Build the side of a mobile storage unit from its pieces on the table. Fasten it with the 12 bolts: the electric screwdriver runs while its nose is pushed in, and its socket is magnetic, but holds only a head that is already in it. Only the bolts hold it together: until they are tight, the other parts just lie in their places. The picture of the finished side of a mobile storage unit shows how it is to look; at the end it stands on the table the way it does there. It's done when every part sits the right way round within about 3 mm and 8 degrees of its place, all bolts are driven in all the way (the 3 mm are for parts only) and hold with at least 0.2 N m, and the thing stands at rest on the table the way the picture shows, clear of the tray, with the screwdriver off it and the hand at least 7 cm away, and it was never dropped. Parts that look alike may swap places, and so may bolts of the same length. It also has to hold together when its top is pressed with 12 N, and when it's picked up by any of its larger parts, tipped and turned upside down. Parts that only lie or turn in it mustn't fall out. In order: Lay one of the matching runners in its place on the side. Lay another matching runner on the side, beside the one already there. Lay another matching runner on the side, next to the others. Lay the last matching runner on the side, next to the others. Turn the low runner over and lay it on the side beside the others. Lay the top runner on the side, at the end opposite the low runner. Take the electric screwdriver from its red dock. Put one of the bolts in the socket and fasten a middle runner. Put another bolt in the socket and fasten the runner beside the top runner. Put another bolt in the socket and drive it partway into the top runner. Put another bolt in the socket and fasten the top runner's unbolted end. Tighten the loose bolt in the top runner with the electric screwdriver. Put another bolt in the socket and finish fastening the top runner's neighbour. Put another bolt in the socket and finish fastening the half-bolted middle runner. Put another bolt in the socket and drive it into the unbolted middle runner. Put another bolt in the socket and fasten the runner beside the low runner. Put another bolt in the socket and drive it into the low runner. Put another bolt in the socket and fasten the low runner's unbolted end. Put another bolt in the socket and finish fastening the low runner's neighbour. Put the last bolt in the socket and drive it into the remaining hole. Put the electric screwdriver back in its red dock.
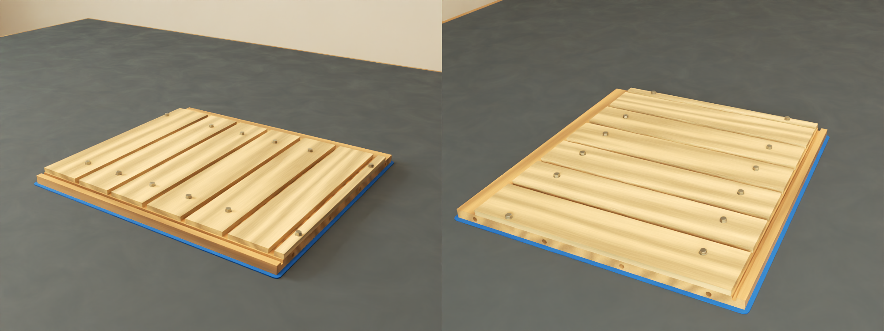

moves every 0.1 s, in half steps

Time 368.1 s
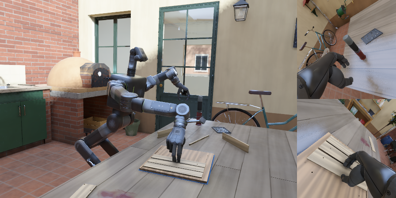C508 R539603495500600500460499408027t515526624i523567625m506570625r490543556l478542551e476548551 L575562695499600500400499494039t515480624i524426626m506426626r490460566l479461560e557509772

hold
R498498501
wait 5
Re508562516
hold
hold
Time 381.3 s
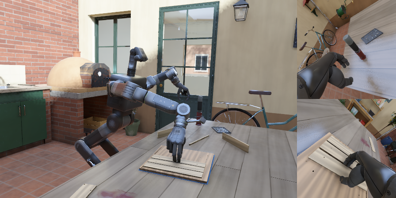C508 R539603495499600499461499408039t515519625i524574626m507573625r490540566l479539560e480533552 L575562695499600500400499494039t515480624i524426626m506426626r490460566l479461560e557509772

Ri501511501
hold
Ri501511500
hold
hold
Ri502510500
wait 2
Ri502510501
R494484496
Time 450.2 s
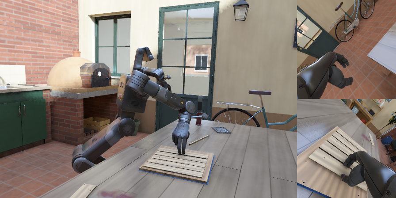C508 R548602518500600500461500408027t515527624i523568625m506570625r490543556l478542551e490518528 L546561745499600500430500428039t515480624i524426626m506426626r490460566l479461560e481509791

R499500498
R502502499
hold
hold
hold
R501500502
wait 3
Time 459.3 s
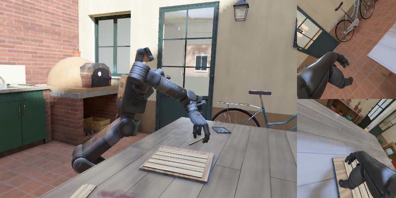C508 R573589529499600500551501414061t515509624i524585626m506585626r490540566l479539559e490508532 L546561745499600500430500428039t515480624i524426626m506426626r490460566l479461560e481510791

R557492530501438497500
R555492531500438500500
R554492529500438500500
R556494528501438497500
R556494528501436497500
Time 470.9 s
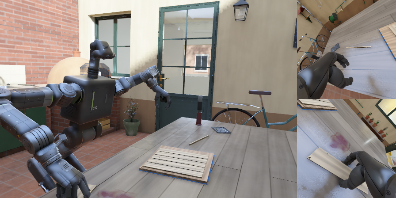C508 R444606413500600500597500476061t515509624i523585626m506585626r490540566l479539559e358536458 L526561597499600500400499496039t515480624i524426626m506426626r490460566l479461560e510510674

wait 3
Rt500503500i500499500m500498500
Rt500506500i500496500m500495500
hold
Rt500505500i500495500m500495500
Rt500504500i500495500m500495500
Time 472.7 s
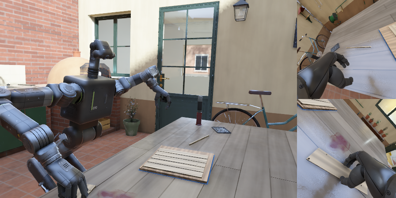C508 R444606413499600500597501476036t515519624i524570625m506571625r490540563l479539557e358536458 L526561597499600500400500496039t515480624i524426626m506426626r490460566l479461560e510510674

R500500500t500506500m500496499r500501498
Rt500507499i499497500m500496499r500501498l500501498
Rt500508499m500496499r500501498
Rt500509498i499497499m500496499l500501498
Rt501510498i500497499m500495498r500501498
Rt501512498i500496499l500501498
Rt501513498m500494498r500501498
Rt501514497i500495499
Rt501515497m500493498r500500498l500500499
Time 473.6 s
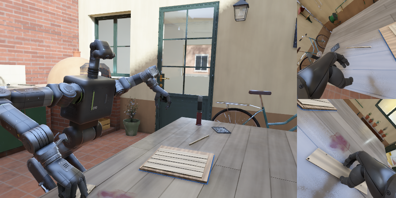C508 R444606413500600500597500476034t516520624i523568625m506570625r490543558l479541553e358536458 L526561597499600500400499496039t515480624i524426626m506426626r490460566l479461560e510510674

Rl500500499
Rl500500499
Rr500501499
hold
hold
hold
hold
Rl500501499
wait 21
R499492503
R499476503
R502460504
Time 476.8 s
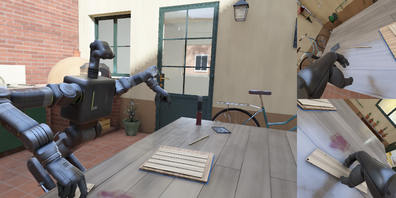C508 R444604413499600500597501476034t515520624i524567625m507570625r490543556l478542551e358535458 L526561597499600501400499496039t515480624i524426626m506426626r490460566l479461560e510510674

R506454508
R515454522501496497500
R528454540504490494500
R541458558505484491500
R550466576506482488500
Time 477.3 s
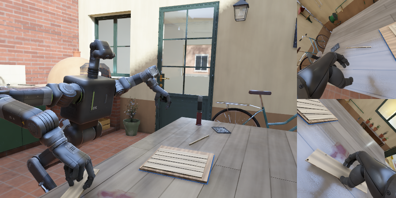C508 R448594419502600502598498481034t515520624i524567625m507570625r490543556l478542551e357534459 L526561597500600501400500496039t515480624i524426626m506426626r490460566l479461560e510510674

R554470585505480487500
R557468586505480487500
R560464582506480488500
R561464584506480488500
R561466579506482488500
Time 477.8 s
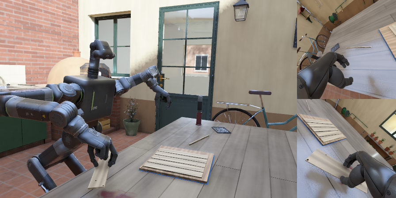C508 R465585442513599508599487500034t515520624i524567625m507570625r490543556l478542551e360537457 L526561597499600501400499496039t515480624i524426626m506426626r490460566l479461560e510510674

R562470577507482488500
R562470577507480488500i499495499
R560468578506480488500
R559466580506476486500
R559466580510470480500e552528488
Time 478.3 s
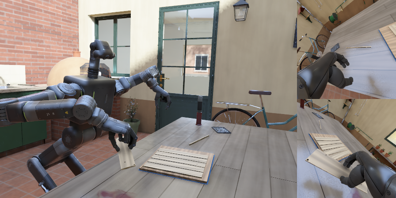C508 R481577462522596516595476517034t515520624i524567625m507570625r490543556l478542551e372545453 L526561597499600501400499496039t515480624i524426626m506426626r490460566l479461560e510510674

R559468580512464474500
R559470576512460474500
R557472572512460474500
R552470566512460474500
R545472560513456472500
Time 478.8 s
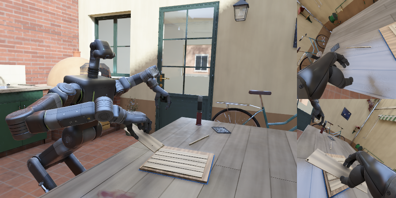C508 R497569483533587536576453544034t515520624i524567625m507570625r490543556l478542551e389556452 L526562597499600501400499496039t515480624i524426626m506426626r490460566l479461560e510509674

R533478546512452470500
R526484536514448469500
R522488527516448468500e587544522
R517492521513458472500
R508494512506478484500
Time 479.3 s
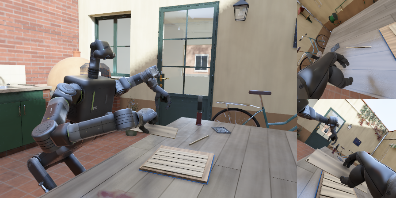C508 R504565492534573559539432561034t515520624i524567625m507570625r490543556l478542551e410568456 L526562597499600500400499496039t515480624i524426626m506426626r490460566l479461560e510510674

hold
hold
R498498501501500502500
R500500500
hold
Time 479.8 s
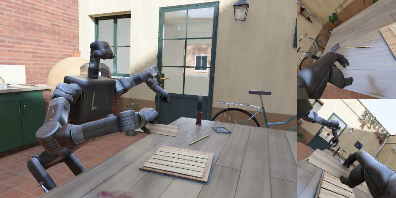C508 R505565493533571563533429562034t515520624i524567625m507570625r490543556l478542551e412569457 L526561597499600500400499496039t515480624i524426626m506426626r490460566l479461560e510510675

hold
hold
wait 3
L497498499500502500500
L498498496501504502500
L497500490504510505500
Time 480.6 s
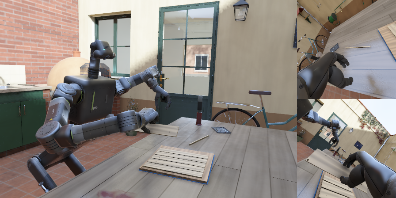C508 R505565493533571563533429562034t515520624i524567625m507570625r490543556l478542551e412569457 L526562596498600501400498499039t515480624i524426626m506426626r490460566l479461560e510510674

L497500484506516508500
L496500478508522512500
L495502471507528514500e516506479
L491502464508532516500
L489500459509538518500e521508470
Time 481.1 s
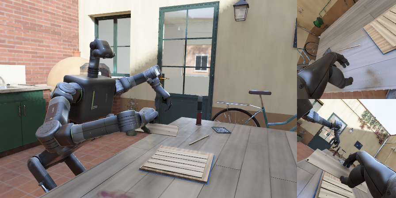C508 R505564493533571563533429562034t515520624i524567625m507570625r490543556l478542551e411568457 L524562589488599510403486522039t515480624i524426626m506426626r490460566l479461560e514510669

L488500452507546519500
L488498444503552521500e525516464
L486492440500554522500
L483494437497558521500
L481492429493564521500e526526454
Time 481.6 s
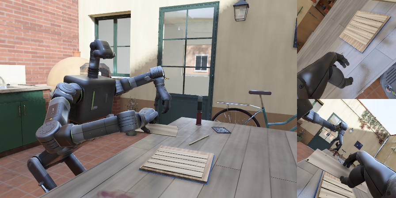C508 R505565493533571563533429562034t515520624i524567625m507570625r490543556l478542551e411568457 L520562574477595521430469564039t515480624i524426626m506426626r490460566l479461560e520512659

Re502502499 L483488424485566520500
L486486420478566519500e527538451
Re499488503 L483476419472564516500
L484486421468564516500e527554449
Re500492504 L488472417459560511500
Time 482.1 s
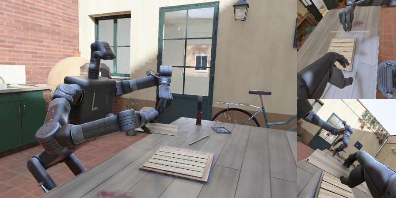C508 R505565493533571563533429562034t515520624i524567625m507570625r490543556l478542551e411569456 L516557551474595515483480597039t515480624i524426626m506426626r490460566l479461560e526520646

L493482421456556510500e518558451
L497470421453550507500
L502480426450544507500
L509474427446536504500e508552456
L513474431445530502500
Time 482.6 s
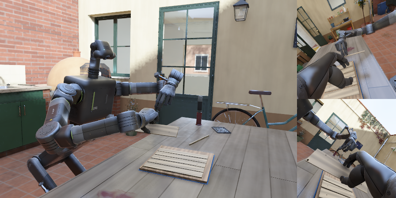C508 R505565493533571563533429562034t515520624i524567625m507570625r490543556l478542551e411569457 L517551530469594484524524594039t515480624i524426626m506426626r490460566l479461560e529534634

L517476438449522500500e501548462
L520480446452516501500
L524482453453510500500e497544470
L526486461460504500500
L526488467465502497500
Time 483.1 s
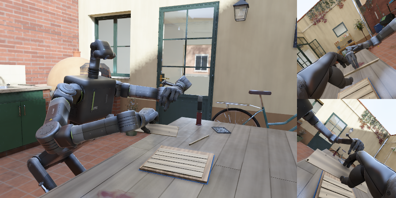C508 R505565493533571563533429562034t515520624i524567625m507570625r490543556l478542551e411569457 L522546516465582455533556576039t515480624i524426626m506426626r490460566l479461560e529545625

L524492473470500497500e495530480
L520494477475498499500
L517494485480496501500
L511496490487498500500
hold
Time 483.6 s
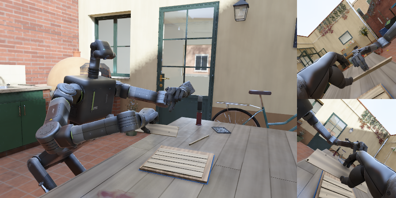C508 R505565493533571563533429562034t515520624i523567625m507570625r490543556l478542551e411569457 L528544509467571438533570563039t515480624i524426626m506426626r490460566l479461560e528552621

L501498502
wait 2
L499498503
hold
L495506494
L485522478e497508484
L479536466
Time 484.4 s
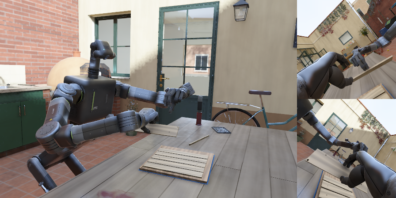C508 R505565493533571563533429562034t515520624i523567625m507570625r490543556l478542551e411569457 L527547507467571438533570563039t515480624i524426626m506426626r490460566l479461560e527553619

L477542462
L478542464
L476544465
L480534472
L489518486
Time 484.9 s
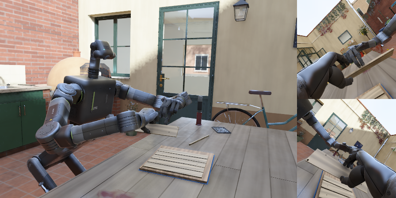C508 R505565493533571563533429562034t515520624i523567625m507570625r490543556l478542551e411569457 L521558497467571438533570563039t515480624i524426626m506426626r490460566l479461560e525559612

hold
hold
hold
hold
L497502499
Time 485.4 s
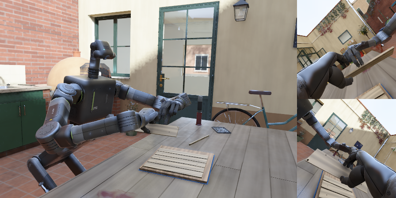C508 R505565493533571563533429562034t515520624i523567625m507570625r490543556l478542551e411569457 L521559496467571438533570563039t515480624i524426626m506426626r490460566l479461560e524559612

L495510494
L492514488e495504489
L494516487
L494514487
L492514488
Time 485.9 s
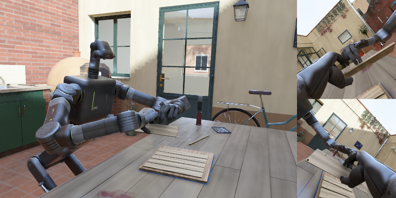C508 R505565493533571563533429562034t515520624i523567625m507570625r490543556l478542551e411569457 L519563493467571438533570563039t515480624i524426626m506426626r490460566l479461560e523561609

L494508492
hold
hold
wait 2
Lt500497500i500505500m500504500
Lt500495500i500506500m500505500
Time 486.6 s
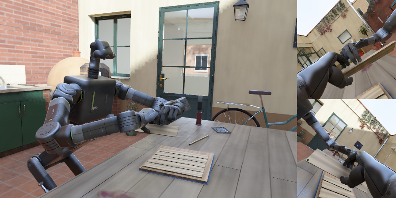C508 R505565493533571563533429562034t515520624i523567625m507570625r490543556l478542551e411569457 L519564492467571438533570563036t515479624i524428626m506428626r490460566l479461560e523561608

Li500506500m500506500
Lt500495500i500506500m500506500
Lt500496500i500506500m500506500
Lt500496500i500506500m500506500
Lt500495500i500507500m500506500
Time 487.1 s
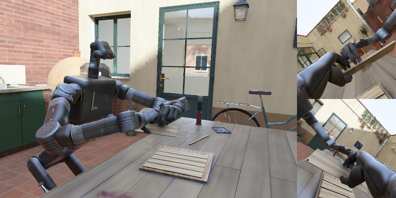C508 R505565493533571563533429562034t515520624i523567625m507570625r490543556l478542551e411569457 L519564492467571438533570563021t515473625i524437626m506437626r490460566l479461560e523561608

Lt500495500i500507500m500506500
Lt500495500i500507500m500506500
Lt499495500i500507500m500506500
Lt499495500i500506500m500506500
Lt500495500m500506500
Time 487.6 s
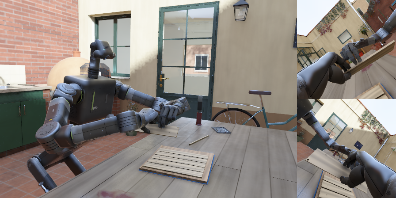C508 R505565493533571563533429562034t515520624i523567625m507570625r490543556l478542551e411569457 L519564492467571438533570563004t515465625i524447627m506447626r490460566l479461560e523561608

Lt500494500i499502499
Lt501495498i499506498m500502498
Lt501489496i498507497m499504496r500500498l500500498
Lt502484494i498508497m499506496r500500497l501500497
hold
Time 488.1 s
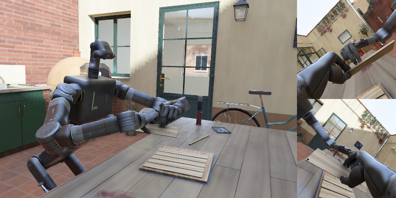C508 R505565493533571563533429562034t515520624i523567625m507570625r490543556l478542551e411569457 L519564492467571438533570563001t515465625i524450626m506449624r490460564l479461558e523561608

Lm500504498r500500497l501499497
Lr500500497
Ll500500498
Lr500500497l500500498
Lt501484494l500500498
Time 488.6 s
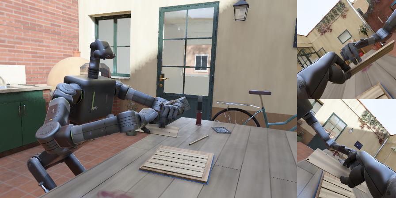C508 R505565493533571563533429562034t515520624i523567625m507570625r490543556l478542551e411569457 L519564492467571438533570563000t515465625i524450626m507449624r491460560l479460554e523561608

Lr500499497l500499498
Ll500499498
hold
Lm499503499r499499498l500499499
Rt501512498i499497499m499494498r500499501l501499501
Rt501504499i500504500m500501499r500498504l501498503 Lr499499499
Rt500496500i500510500m500508500r500498507l500499505 Lr500499499
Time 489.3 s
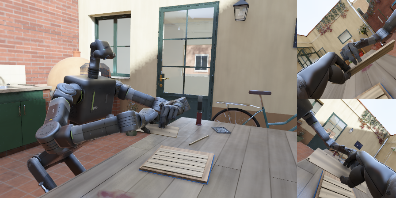C508 R505565493533571563533429562033t515522624i523569625m506570625r490542559l479541553e411569457 L519564492467571438533570563000t514465624i524450625m506448625r490458556l478458551e523561608

Rt500493500i501512500m500509500r500498508l500498505
Rl500499503 Li499503499m500507497
Rl500499504 Lt504484495m500508496
Rr500500501
Li499504498
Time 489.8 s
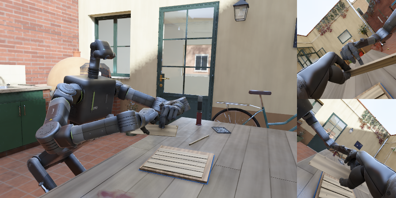C508 R505565493533571563533429562051t515514624i524580625m506579625r490540566l479539559e411569457 L519564492467571438533570563000t513464624i524451625m507447626r490457556l478458551e523561608

hold
hold
R498496501 Lt504484495
R495492498 Li499503499
R494486492
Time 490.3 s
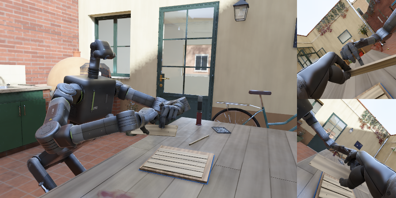C508 R505564492533571563533429562051t515514624i524580625m506579625r490540566l478539559e411568457 L519564492467571438533570563000t513464624i524451625m507447626r490457556l478458551e523561608

R491478486
R490472480
R487468477
R483468475
R482466473 Lt504484494
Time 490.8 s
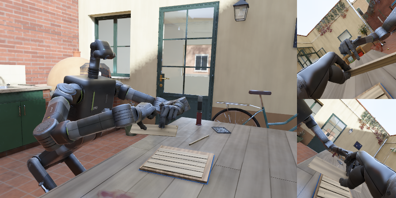C508 R502558486533571563533429562051t515514624i524580625m506579625r490540566l478539559e410565455 L519564492467571438533570563000t514464624i524450625m507447626r490457556l478458551e523561608

R482462471
R480460472
R481462474
R481466476
R477464467e497474493 Lt504485495
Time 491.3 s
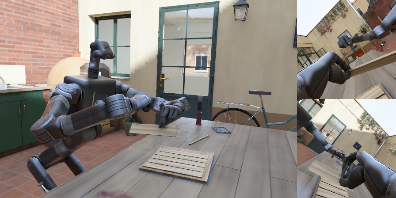C508 R497548478533570563533429562051t515514624i524580625m506579625r490540566l478539559e409561454 L519564492467571438533570563000t514464624i524450626m507447626r490457556l478458551e523561608

R472456451
R475462457
R486480480
hold
Lm499508496
Lt504484495
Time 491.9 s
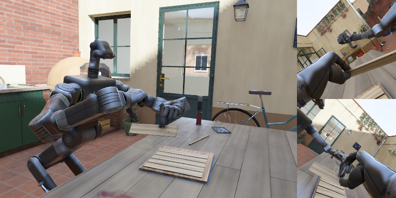C508 R493542470533570563533429562051t515514624i524580625m506579625r490540566l478539559e408556452 L519564492467571438533570563000t514464624i524450626m507447626r490457556l478458551e523561608

hold
R499498503
hold
Lt505484494
hold
hold
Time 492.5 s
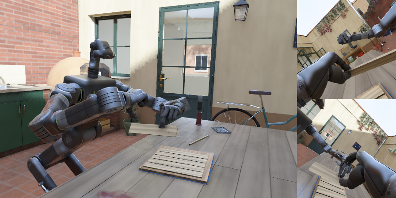C508 R493543470533571563533429562051t515514624i524580625m506579625r490540566l478539559e408556452 L519564492467571438533570563000t515464624i524450626m507447626r490457556l478458551e523561608

L504500518503494501500
L515506553508480503500
L525510583516470506500e527478611
L530512599519466506500
L533512600519464506500
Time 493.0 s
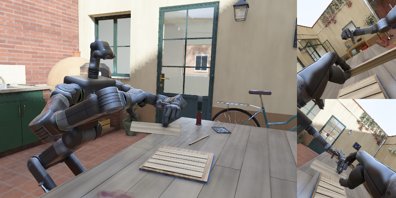C508 R493543471533571563533429562051t515514624i524580625m506579625r490540566l478539559e408557452 L523566503475576439521565573000t515464624i524450626m507447625r490457556l478458551e527557627

L533516600519464506500m498508495e503438612
L531518601521464507500
L529514597521466507500m499508496
L529514592521466506500t504484495m500506497
L532512593521464506500
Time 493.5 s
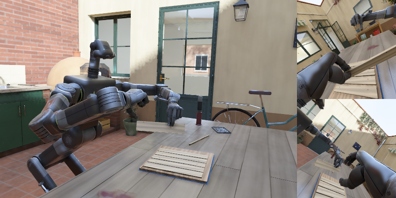C508 R493543471533571563533429562051t515514624i524580625m506579625r490540566l478539559e408556452 L533572532490586449488550586000t515464624i524449626m506448625r490457556l478458551e526539654

L532512593521464507500t503484495m499507497e473444569
L531512592520464508500
L530512590519464506500
L533512591521464506500
L533512591521464507500
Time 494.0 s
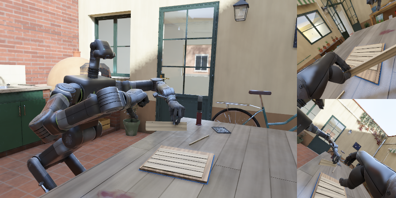C508 R493542471533571563533429562051t515514624i524580625m506579625r490540566l478539559e408556452 L542576556500593463458533584000t515464624i524449626m505448625r490457556l478458551e518532671

L535512594521464507500e469494546
L533512595521464506500
L528514595521466506500t503484494m500506497
L528518593521464507500
L528516591521464507500
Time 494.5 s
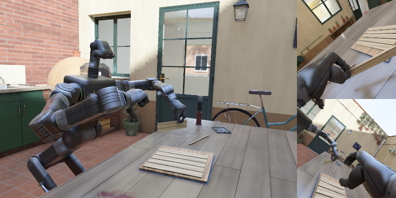C508 R493542471533571563533429562051t515514624i524580625m506579625r490540566l478539559e408556453 L550580579503598479433517572000t515464624i524449626m506448625r490457556l478458551e509532683

L531516592521466506500
L532518589521466506500
L529520579520468504500
L523526560515476504500
L514530538508486503500
